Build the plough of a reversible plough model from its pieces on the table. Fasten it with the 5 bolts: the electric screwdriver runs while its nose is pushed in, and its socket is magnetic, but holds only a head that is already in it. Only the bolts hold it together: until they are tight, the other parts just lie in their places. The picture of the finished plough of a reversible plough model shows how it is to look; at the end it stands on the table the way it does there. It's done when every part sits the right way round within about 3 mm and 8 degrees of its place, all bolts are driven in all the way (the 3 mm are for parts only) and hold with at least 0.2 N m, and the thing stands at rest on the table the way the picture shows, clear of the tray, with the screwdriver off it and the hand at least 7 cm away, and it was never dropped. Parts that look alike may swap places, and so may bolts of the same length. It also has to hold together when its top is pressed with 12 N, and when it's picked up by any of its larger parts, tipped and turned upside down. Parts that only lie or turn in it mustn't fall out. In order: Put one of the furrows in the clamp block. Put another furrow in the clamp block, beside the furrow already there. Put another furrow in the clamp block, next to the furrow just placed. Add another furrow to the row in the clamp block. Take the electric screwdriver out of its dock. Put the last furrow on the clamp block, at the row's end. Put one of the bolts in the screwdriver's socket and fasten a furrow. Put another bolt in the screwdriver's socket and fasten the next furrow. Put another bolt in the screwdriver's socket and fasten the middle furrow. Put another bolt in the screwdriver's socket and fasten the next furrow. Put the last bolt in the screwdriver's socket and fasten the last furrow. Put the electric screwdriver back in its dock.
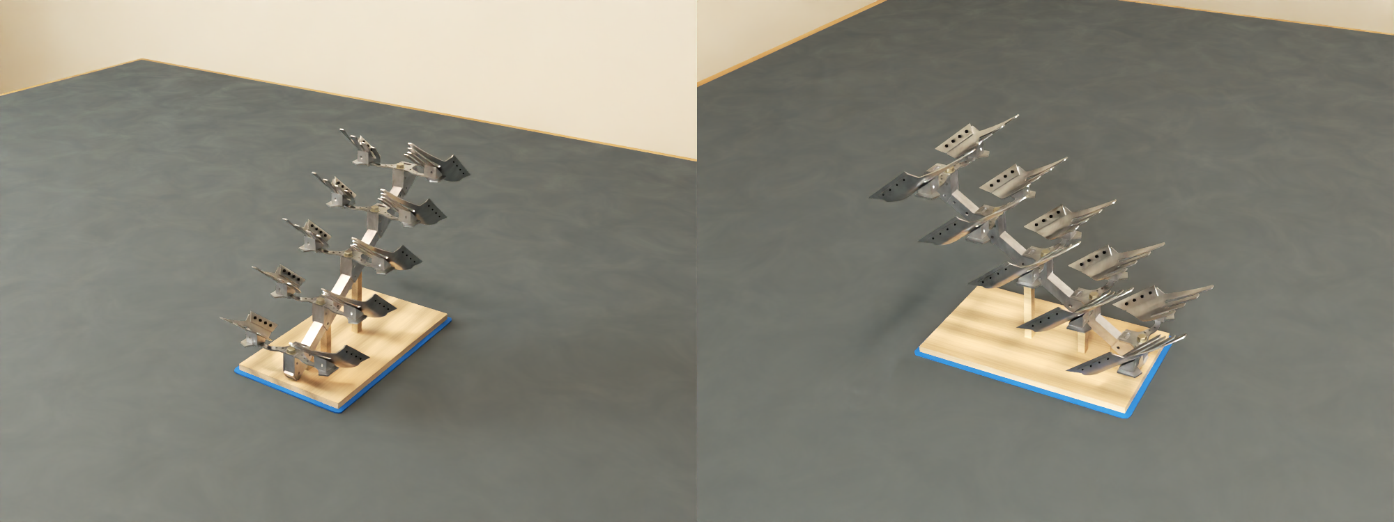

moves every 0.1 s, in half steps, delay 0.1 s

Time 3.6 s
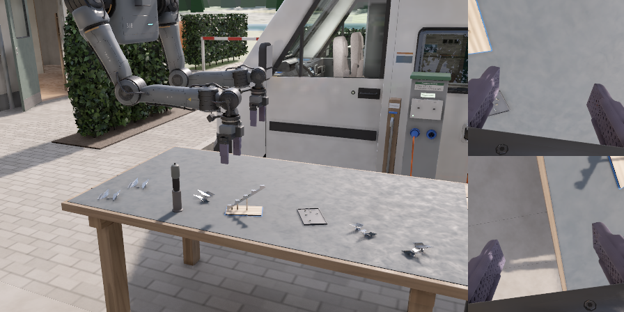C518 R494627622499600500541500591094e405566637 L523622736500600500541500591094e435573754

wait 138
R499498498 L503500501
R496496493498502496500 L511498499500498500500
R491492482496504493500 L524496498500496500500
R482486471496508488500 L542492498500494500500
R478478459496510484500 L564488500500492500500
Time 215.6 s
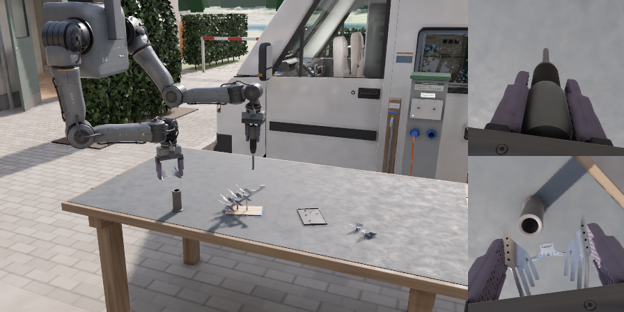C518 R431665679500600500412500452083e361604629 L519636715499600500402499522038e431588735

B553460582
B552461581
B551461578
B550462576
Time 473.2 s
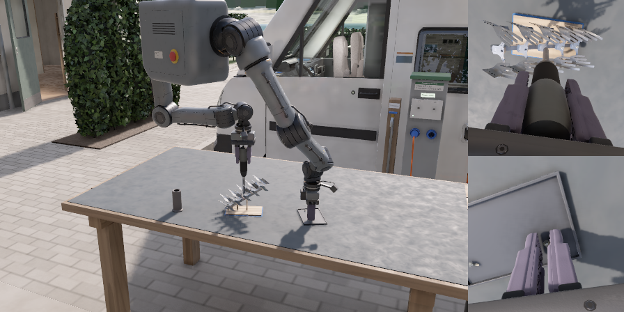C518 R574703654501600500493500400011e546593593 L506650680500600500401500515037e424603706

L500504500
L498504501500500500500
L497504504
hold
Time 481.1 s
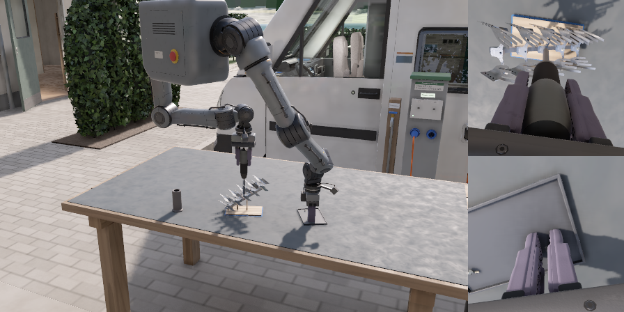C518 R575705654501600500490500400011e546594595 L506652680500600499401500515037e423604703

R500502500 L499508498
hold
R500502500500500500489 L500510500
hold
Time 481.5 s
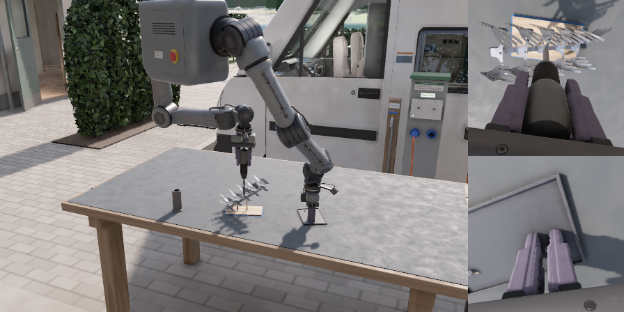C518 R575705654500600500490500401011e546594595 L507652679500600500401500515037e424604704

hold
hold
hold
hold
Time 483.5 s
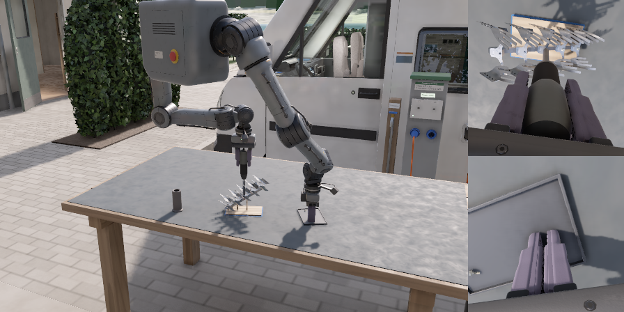C518 R575705654501600500490500401006e546594595 L506653680500600499401500515037e423604703

hold
hold
hold
hold
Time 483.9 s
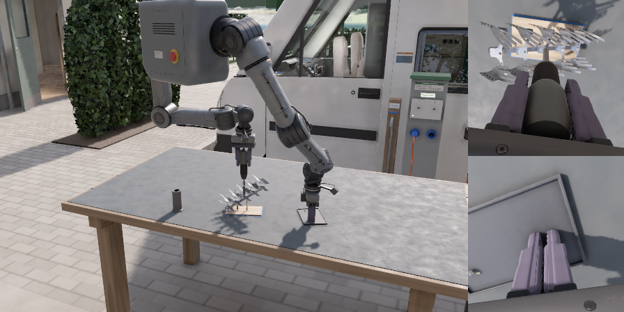C518 R575705654501600500490500401006e546594595 L506653680500600499401500515037e423604703

hold
hold
hold
hold
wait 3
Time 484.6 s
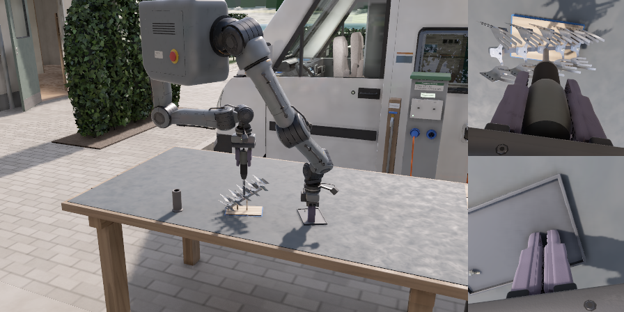C518 R575705654501600500489500401006e546594595 L506653680500600500401500515037e423604703

hold
hold
hold
hold
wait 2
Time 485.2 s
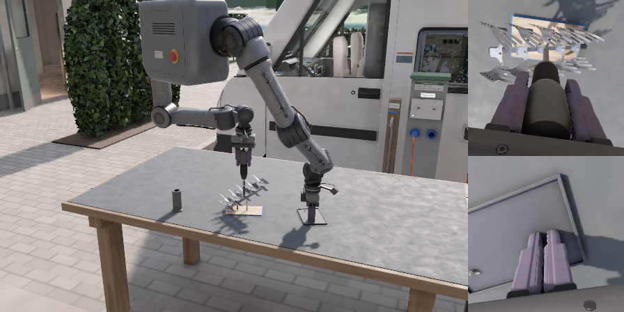C518 R575705654501600500489500401006e546594595 L506653680500600500401500515037e423604703

hold
hold
hold
hold
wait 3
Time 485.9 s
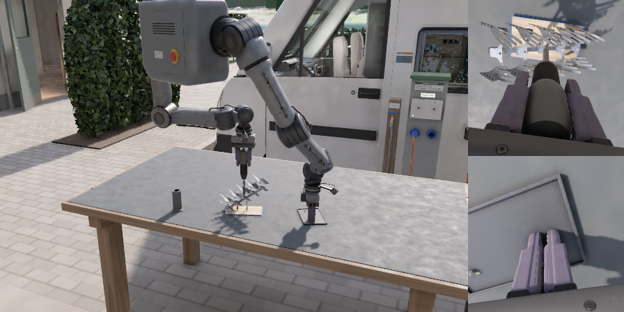C518 R575705654501600500489500401006e546594595 L506653680500600499401500515037e423604703

hold
hold
hold
hold
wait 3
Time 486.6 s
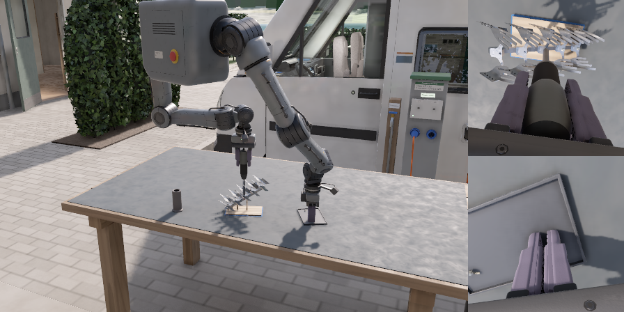C518 R575705654501600500489500401006e546594595 L506653680500600500401500515037e423604703

hold
hold
hold
hold
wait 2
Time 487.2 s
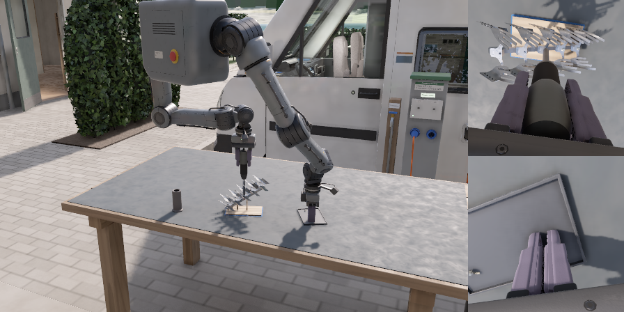C518 R575705654501600500489500401006e546594595 L506653680500600499401500515037e423604703

hold
hold
hold
hold
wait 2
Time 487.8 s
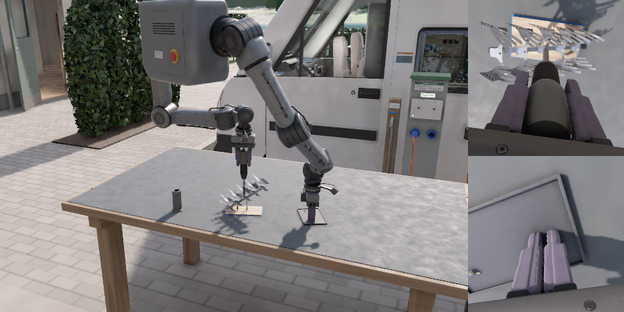C518 R575705654501600500489500401006e546594595 L506653680500600499401500515037e423604703

hold
hold
hold
hold
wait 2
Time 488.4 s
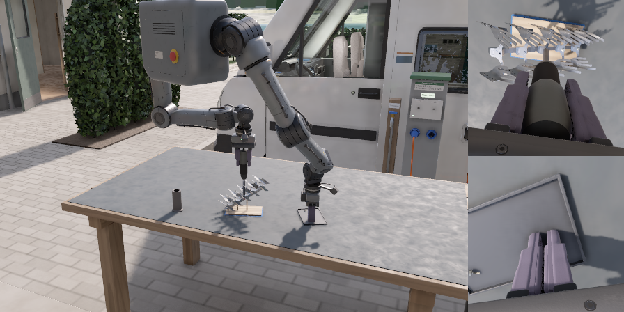C518 R575705654501600500489500401006e546594595 L506653680500600499401500515037e423604703

hold
hold
hold
hold
hold
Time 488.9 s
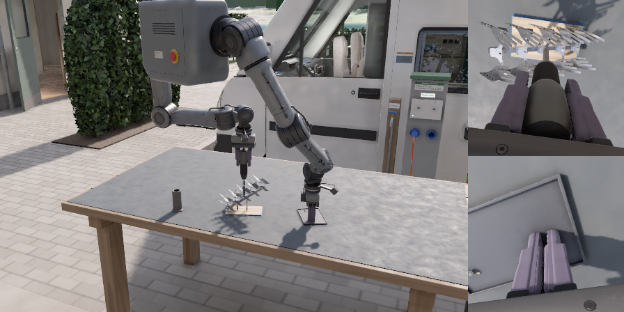C518 R575705654501600500489500401006e546594595 L506653680500600500401500515037e423604703

hold
hold
hold
hold
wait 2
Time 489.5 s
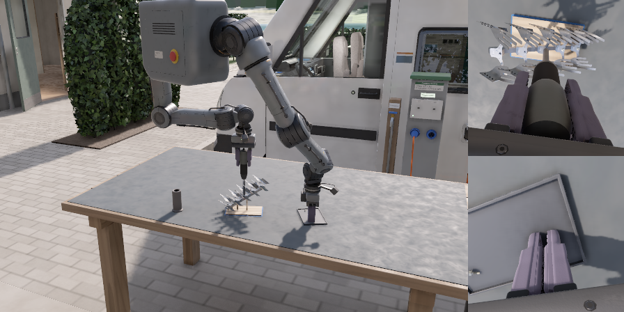C518 R575705654501600500489500401006e546594595 L506653680500600500401500515037e423604703

hold
hold
hold
hold
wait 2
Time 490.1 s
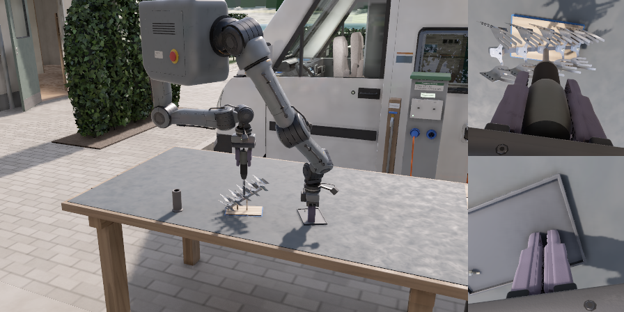C518 R575705654501600500489500401006e546594595 L506653680500600500401500515037e423604703

hold
hold
hold
hold
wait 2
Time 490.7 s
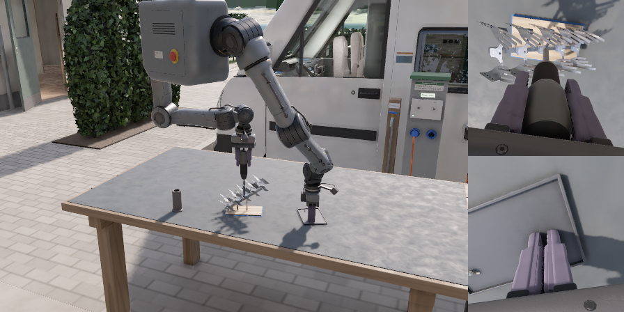C518 R575705654501600500489500401006e546594595 L506653680500600500401500515037e423604703

hold
hold
hold
L499506498
R499498498 L500502500500494500500
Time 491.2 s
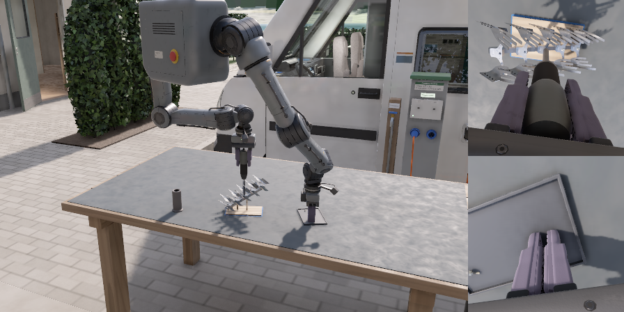C518 R575705654501600500489500401006e546594595 L506653680500600500401500515037e423604703

R498492496500504500500 L499496498500490500500
R499486498500514500500 L499490498
R498484501500526500500 L499478498
R498490501500542500500 L502458499
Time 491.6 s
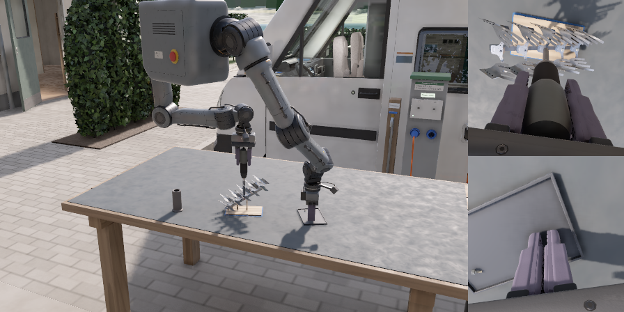C518 R575703654501600500479500402006e545594593 L506650679500600500401500511037e424604706

R497496499500556500500e466514496 L504448503
R498498501500566500500 L501456502499500498500
R496500500500570500500 L495468498499502494500
R496500500500572500500 L489474497497506490500
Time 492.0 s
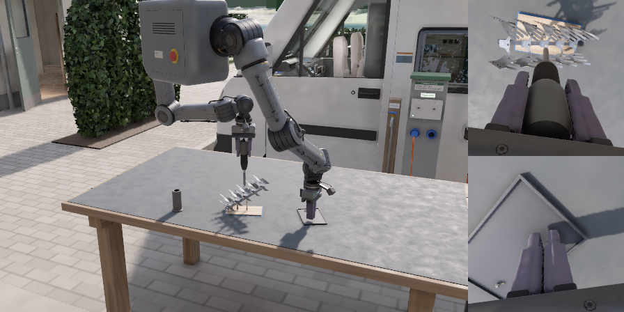C518 R574702654500600500436500423006e537597593 L506641679502600499401502511037e425602710

R496500500500572500500 L484472495496510484500
R496502502499572498500 L474468489495512478500
R496504500499568498500 L466470482493514474500
R496506497500558500500 L466478475493516470500
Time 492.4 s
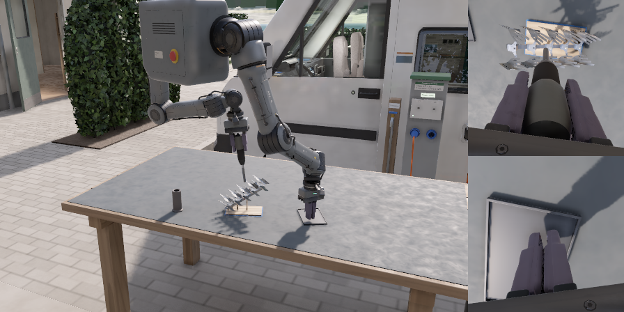C518 R573702654501600500405501468006e529600594 L501635677518598494404519520037e414601713

R498508496500546500500 L468488470493516470500
R499510498500526500500 L475498470495514473500
R500510500500512500500 L480506472497512477500
R502508499499508498500 L483516473499512478500e392470383
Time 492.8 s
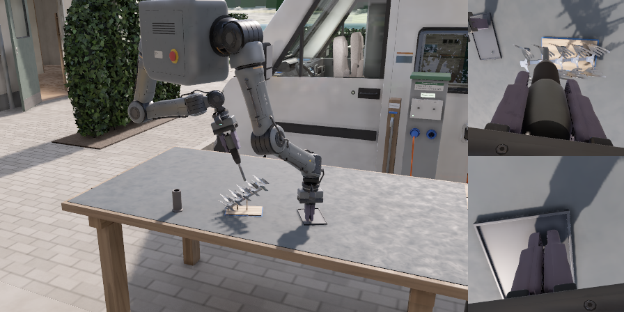C518 R573704653500600499400500491006e526601595 L495634671537592488413539529037e393599701

R500508500 L484526470502510474500
R498508501500500500515 L485534467505510470500e408442404
R501502502500498500509 L493540461506510469500
L500544457510510468500e462474493
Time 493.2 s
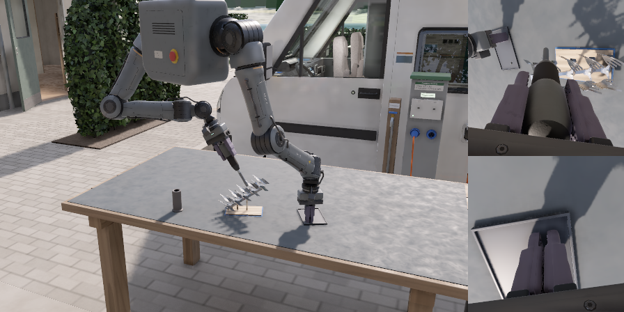C518 R573705653501600499400501493006e526601596 L492642663554583487425555537037e374589681

R503502501500500500500 L503542460515510469500
R499502498 L505540459518506470500
L510540459522504473500
L513538457524502476500
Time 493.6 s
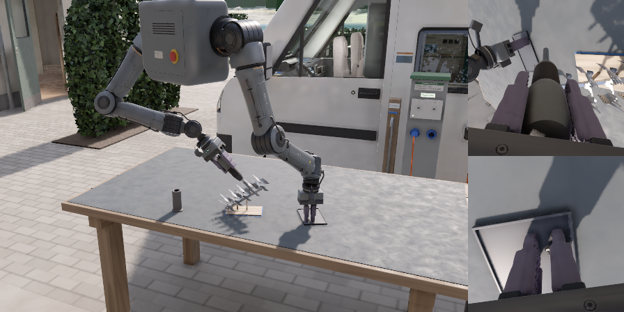C518 R573705653501600499400501493015e526601596 L494651654571570494441564549037e372587679

L518532457524500478500
R499502498500500500500 L519526458525498480500
L516518462524498485500
L515514469519498490500
